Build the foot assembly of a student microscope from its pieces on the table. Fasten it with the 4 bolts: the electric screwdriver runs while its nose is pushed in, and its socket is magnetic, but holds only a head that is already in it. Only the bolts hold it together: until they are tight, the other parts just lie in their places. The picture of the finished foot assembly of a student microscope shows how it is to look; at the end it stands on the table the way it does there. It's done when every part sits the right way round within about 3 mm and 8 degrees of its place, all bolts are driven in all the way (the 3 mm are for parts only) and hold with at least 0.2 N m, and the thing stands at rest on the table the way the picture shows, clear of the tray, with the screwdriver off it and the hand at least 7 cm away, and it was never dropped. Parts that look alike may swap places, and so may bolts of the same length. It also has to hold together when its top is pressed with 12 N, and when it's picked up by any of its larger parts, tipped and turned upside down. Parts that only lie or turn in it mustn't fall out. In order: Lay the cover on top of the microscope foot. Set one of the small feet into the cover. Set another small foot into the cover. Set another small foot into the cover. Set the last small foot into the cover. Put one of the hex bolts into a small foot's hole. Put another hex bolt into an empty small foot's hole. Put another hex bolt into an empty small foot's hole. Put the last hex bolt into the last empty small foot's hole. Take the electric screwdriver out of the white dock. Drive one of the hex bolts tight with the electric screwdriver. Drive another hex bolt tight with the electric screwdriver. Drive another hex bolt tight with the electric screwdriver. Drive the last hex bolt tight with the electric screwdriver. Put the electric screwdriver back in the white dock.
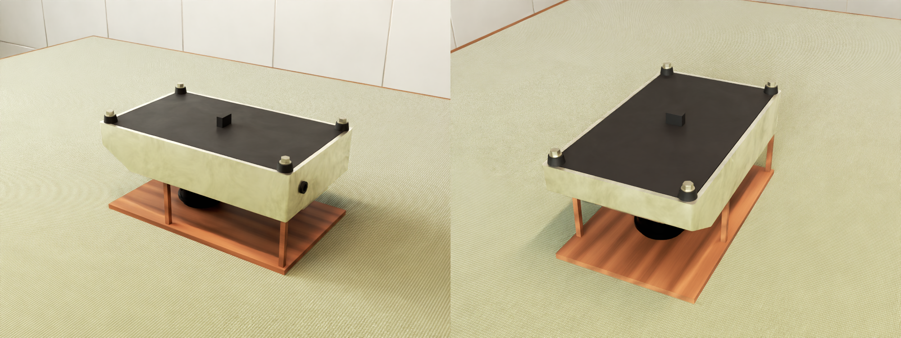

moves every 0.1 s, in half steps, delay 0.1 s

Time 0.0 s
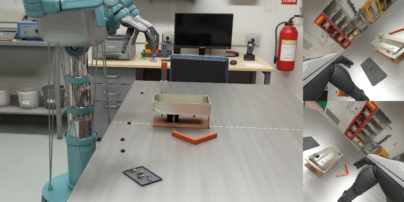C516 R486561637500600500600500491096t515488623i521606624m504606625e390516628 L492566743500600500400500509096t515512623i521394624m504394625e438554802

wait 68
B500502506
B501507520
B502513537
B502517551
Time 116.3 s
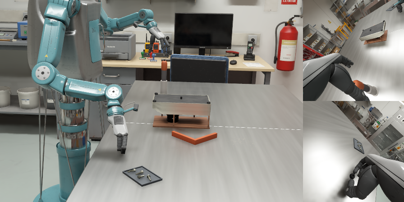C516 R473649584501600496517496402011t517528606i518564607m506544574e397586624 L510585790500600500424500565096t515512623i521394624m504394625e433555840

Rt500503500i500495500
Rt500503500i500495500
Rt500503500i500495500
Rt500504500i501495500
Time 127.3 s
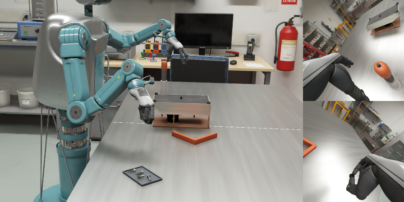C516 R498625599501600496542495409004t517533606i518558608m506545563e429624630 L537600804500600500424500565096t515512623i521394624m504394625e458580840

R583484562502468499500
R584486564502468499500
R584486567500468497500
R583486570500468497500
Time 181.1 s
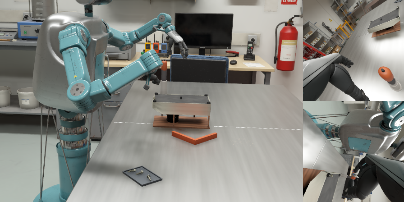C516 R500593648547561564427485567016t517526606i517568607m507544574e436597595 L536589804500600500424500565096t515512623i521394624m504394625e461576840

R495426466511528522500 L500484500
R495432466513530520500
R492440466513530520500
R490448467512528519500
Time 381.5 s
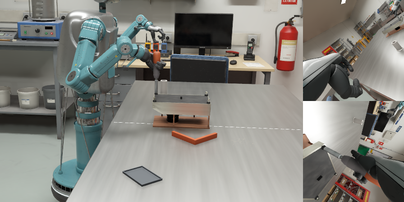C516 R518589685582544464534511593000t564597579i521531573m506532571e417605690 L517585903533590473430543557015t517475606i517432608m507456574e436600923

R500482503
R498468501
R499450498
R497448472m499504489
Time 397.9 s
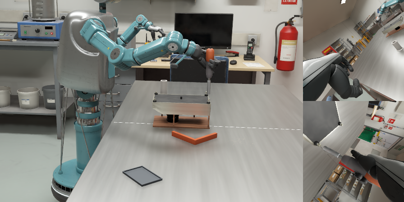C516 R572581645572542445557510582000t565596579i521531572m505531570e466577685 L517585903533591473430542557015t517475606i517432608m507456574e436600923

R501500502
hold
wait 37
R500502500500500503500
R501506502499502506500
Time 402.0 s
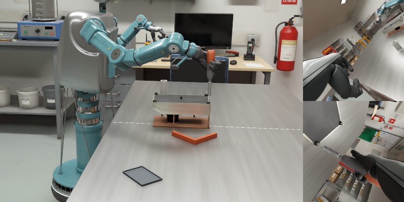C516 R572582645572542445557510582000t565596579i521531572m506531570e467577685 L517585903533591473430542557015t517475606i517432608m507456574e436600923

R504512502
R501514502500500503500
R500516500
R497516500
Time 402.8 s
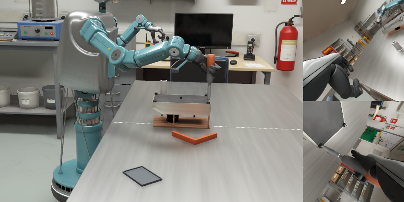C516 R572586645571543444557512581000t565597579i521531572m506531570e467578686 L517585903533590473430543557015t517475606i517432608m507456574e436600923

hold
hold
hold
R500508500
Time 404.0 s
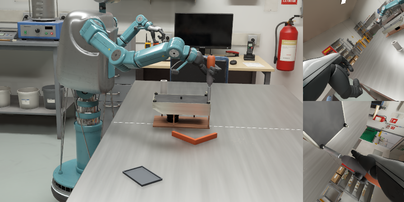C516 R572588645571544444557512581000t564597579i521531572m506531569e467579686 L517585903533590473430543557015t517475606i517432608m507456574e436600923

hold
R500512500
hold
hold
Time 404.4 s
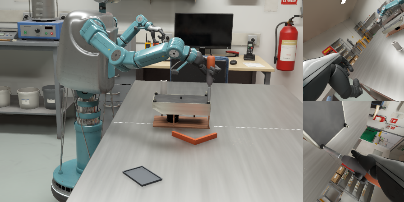C516 R572588645571544444557512581000t564597579i521531572m506531569e467579686 L517585903533590473430543557015t517475606i517432608m507456574e436600923

hold
hold
hold
R501512502
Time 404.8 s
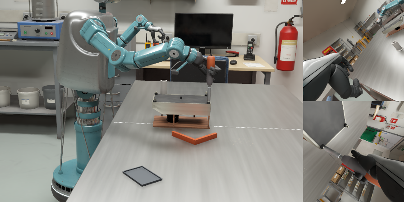C516 R572588645571544444557511581000t564597579i521531572m506531569e467579686 L517585903533590473430543557015t517475606i517432608m507456574e436600923

hold
hold
hold
R500512500
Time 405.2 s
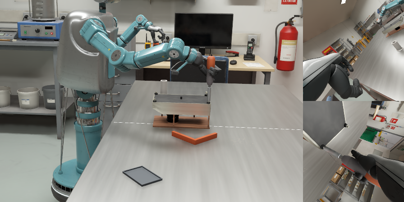C516 R572588645571544444557512581000t564597579i521531572m506531569e467579686 L517585903533590473430543557015t517475606i517432608m507456574e436600923

hold
hold
hold
R500512500
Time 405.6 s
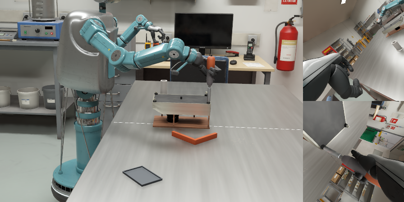C516 R572589645571544444557512581000t564597579i521531572m506531569e467579686 L517585903533590473430543557015t517475606i517432608m507456574e436600923

hold
hold
hold
hold
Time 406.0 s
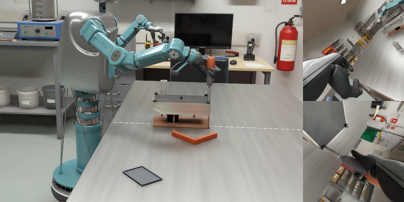C516 R572589645571544444557512581000t564597579i521531572m506531569e467579686 L517585903533590473430543557015t517475606i517432608m507456574e436600923

hold
hold
hold
hold
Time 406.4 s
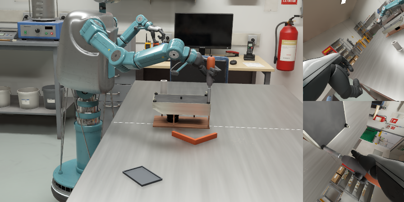C516 R572589645571544444557512581000t564597579i521531572m506531569e467579686 L517585903533590473430543557015t517475606i517432608m507456574e436600923

R501510502
R501512502
hold
hold
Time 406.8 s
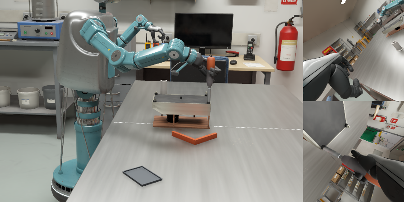C516 R572589645571544444557512581000t564597579i521531572m506531569e467580686 L517585903533590473430543557015t517475606i517432608m507456574e436600923

hold
R501512502
R500512500m500504489
hold
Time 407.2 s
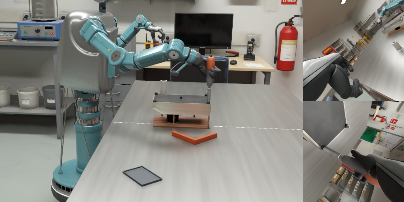C516 R572589645571543444557512582000t565597579i521531572m506531570e467580686 L517585903533590473430543557015t517475606i517432608m507456574e436600923

R500512500
hold
hold
hold
hold
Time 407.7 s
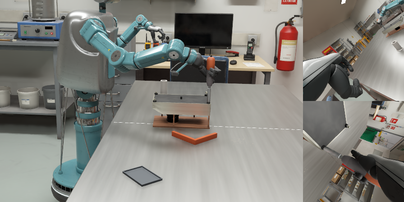C516 R572589645571544444557511581000t565597579i521531572m506531569e467580686 L517585903533590473430543557015t517475606i517432608m507456574e436600923

R501514502
hold
R501512502
hold
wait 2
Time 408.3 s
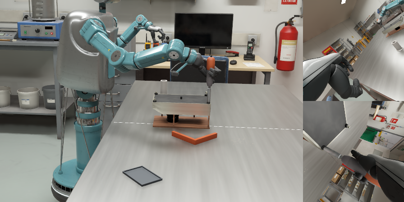C516 R572590645571544444557512581000t565597579i521531572m506531569e467580686 L517585903533590473430543557015t517475606i517432608m507456574e436600923

hold
hold
Re504512509
hold
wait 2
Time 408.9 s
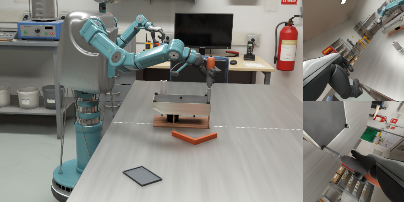C516 R572590645571543444557512581000t565597579i521531572m506531569e468581687 L517585903533590473430543557015t517475606i517432608m507456574e436600923

hold
hold
R500512500
hold
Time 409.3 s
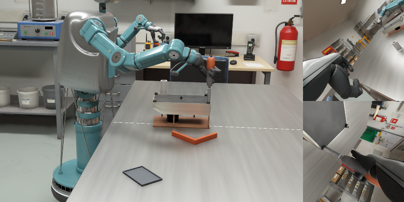C516 R572589645571543444557512581000t565597579i521531572m506531569e468581687 L517585903533590473430543557015t517475606i517432608m507456574e436600923

hold
hold
hold
hold
hold
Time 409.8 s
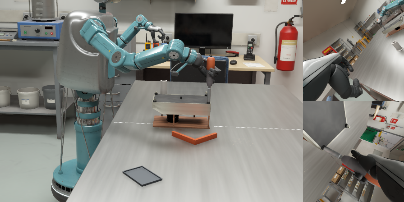C516 R572589645571543444557512581000t565597579i521531572m506531569e468581687 L517585903533590473430543557015t517475606i517432608m507456574e436600923

hold
hold
hold
hold
hold
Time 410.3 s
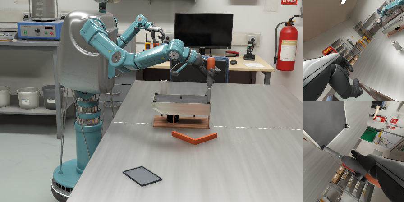C516 R572589645571543444557512581000t565597579i521531572m506531569e468581687 L517585903533590473430543557015t517475606i517432608m507456574e436600923

hold
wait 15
R500504500
R500492500
R500478500
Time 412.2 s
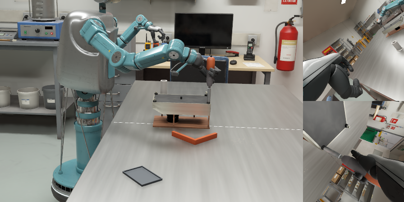C516 R572589645571544444557512581000t565597579i521531572m506530569e468581687 L517585903533590473430543557015t517475606i517432608m507456574e436600923

R500464500
R497448512500508500500
R495450536500518500500
R497464555500528500500
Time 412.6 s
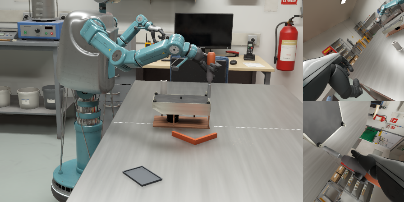C516 R572583646570543443559512580000t565596579i521531572m506530569e468579686 L517585903533591473430543557015t517475606i517432608m507456574e436600923

R497480568502532499500
R495490572502536499500
R495492572502536499500
R495492569502536499500e526530541
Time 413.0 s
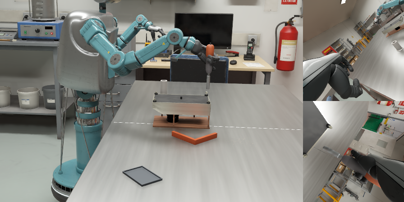C516 R571578658556543429575512566000t565596579i521531572m506530569e465585688 L517585903533591473430542557015t517475606i517432608m507456574e436600923

R497494568502536499500
R497508555502530499500
R498526537502520499500
R499530518500510500500
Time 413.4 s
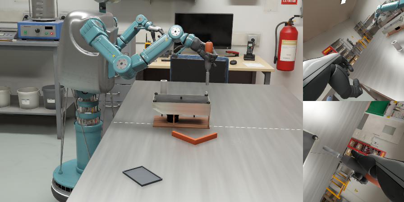C516 R569577671538543418588510546000t565596579i521531572m506530569e471590696 L517585903533591473430542557015t517475606i517432608m507456574e436600923

hold
hold
hold
hold
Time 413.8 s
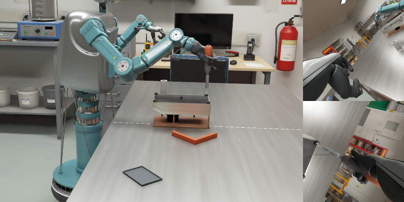C516 R569581674534542416590510542000t565596579i521531572m506530569e471593698 L517585903533591473430542557015t517475606i517432608m507456574e436600923

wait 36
R500502500
R500506497502500503500
R500512497501500504500
R500514500
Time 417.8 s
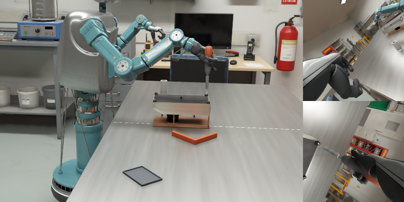C516 R569582673534543416590511542000t565596579i521531572m506530569e471593698 L517585903533591473430542557015t517475606i517432608m507456574e436600923

R500516500
R500516500
R500518500
R498516501
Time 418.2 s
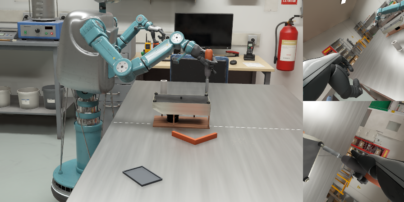C516 R569586673534543416590512542000t565596579i521531572m506530569e470594698 L517585903533591473430542557015t517475606i517432608m507456574e436600923

R498516501
R501514502501500502500
Rm500505489
hold
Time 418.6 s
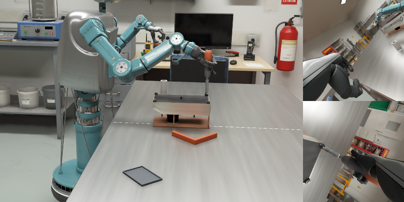C516 R569587673534543417590511542000t565597579i521531572m506530569e470595698 L517585903533590473430543557015t517475606i517432608m507456574e436600923

hold
hold
R500510500
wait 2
R500510500
R500512500
hold
R500510503
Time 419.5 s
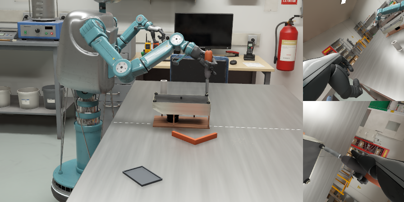C516 R569587673534543417590511542000t565597579i521531572m506530569e470595698 L517585903533590473430543557015t517475606i517432608m507456574e436600923

R500510503
R500512503
R500512503
hold
hold
hold
R500512503
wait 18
R500508503
R501506504
R501506504
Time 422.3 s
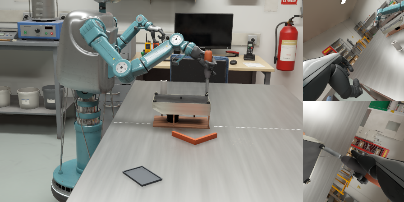C516 R569587673534543416590511542000t565597579i521531572m506530569e469595698 L517585903533590473430543557015t517475606i517432608m507456574e436600923

R500506503
R500504503
hold
R500504503
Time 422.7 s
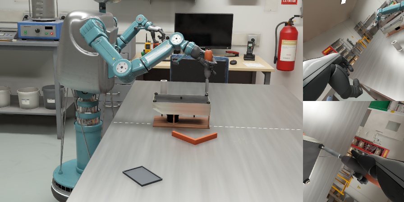C516 R569586674534543416590511542000t565597579i521531572m506530569e470595698 L517585903533590473430543557015t517475606i517432608m507456574e436600923

hold
R500504500
hold
hold
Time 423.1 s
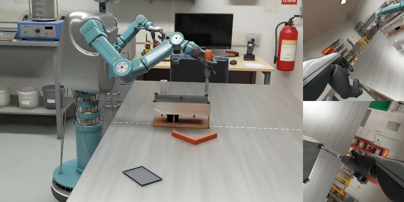C516 R569586674534543416590511542000t565597579i521531572m506530569e470595698 L517585903533590473430543557015t517475606i517432608m507456574e436600923

hold
Re487474467
R498504501
R499502498
hold
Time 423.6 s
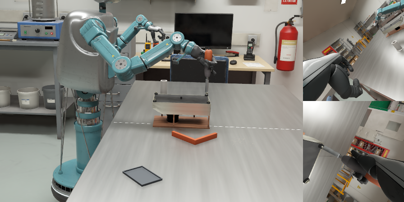C516 R569586674534543416590512542000t565597579i521531572m506530569e468591694 L517585903533590473430543557015t517475606i517432608m507456574e436600923

hold
hold
hold
R498500501
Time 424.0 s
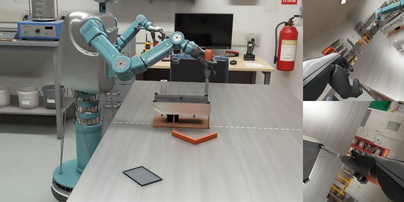C516 R569586674534543416590512542000t565597579i521531572m506530569e468591694 L517585903533591473430543557015t517475606i517432608m507456574e436600923

hold
R500500500
hold
hold
hold
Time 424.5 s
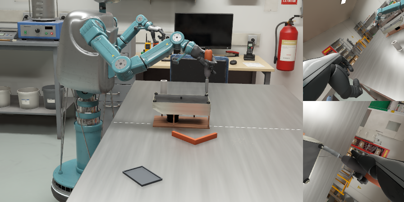C516 R569586674534543416590512542000t565597579i521531572m506530569e468591694 L517585903533591473430543557015t517475606i517432608m507456574e436600923

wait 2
R498498501
R496498505
R498500504
R500500500
hold
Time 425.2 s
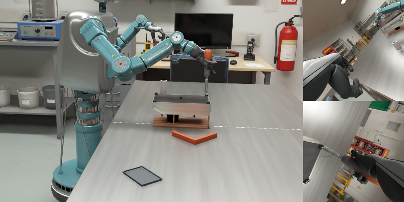C516 R569586674534543416590512542000t565597579i521531572m506530569e468591694 L517585903533590473430543557015t517475606i517432608m507456574e436600923

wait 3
R502500499
hold
hold
R500502500
R500504500
R497506500
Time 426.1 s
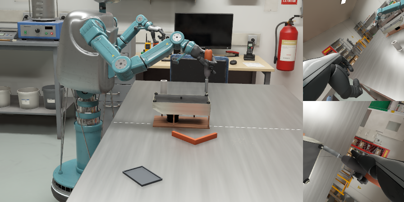C516 R569586674534543416590512542000t565597579i521531572m506530569e469591694 L517585903533591473430543557015t517475606i517432608m507456574e436600923

R499508498
R500508500
R500508500
R500508500
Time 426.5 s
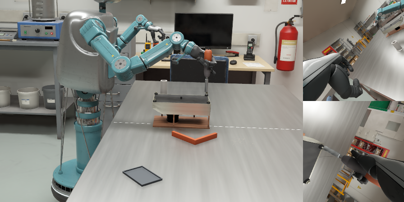C516 R569586674534544417590511542000t565597579i521531572m506530569e468591694 L517585903533590473430543557015t517475606i517432608m507456574e436600923

R500510500
hold
hold
R502510499
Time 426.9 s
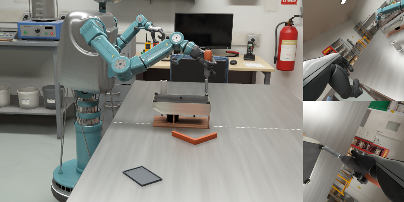C516 R569587674534544417590511542000t565597579i521531572m506530569e468591694 L517585903533590473430543557015t517475606i517432608m507456574e436600923

hold
hold
hold
R500510503
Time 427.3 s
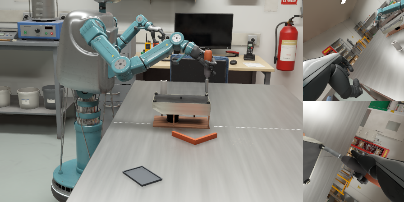C516 R569587674534543416590511542000t565597579i521531572m506530569e468591694 L517585903533590473430543557015t517475606i517432608m507456574e436600923

hold
hold
R500512500
hold
R500510500
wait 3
R501512502
hold
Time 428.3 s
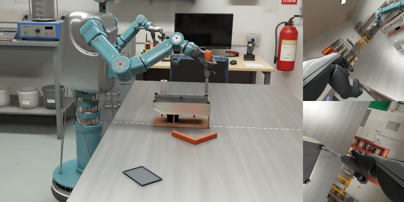C516 R569587674534543417590511542000t565597579i521531572m506530569e468591694 L517585903533590473430543557015t517475606i517432608m507456574e436600923

hold
R498510501
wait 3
R501512502
hold
hold
